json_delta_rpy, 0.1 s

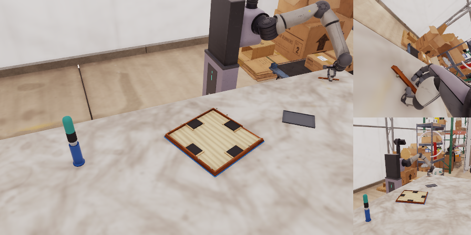R 410 -352 -2, 1 0 -100, 53 85 1, 11, tips 15 23 90, 14 56 92, 6 37 62, -8 34 55. Base. Camera -943 -1497 914, 27 74 -61, 94 -35 0

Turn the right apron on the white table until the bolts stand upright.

{"arm": {"position": {"x": -0.1, "y": 0.0, "z": -0.6}}}
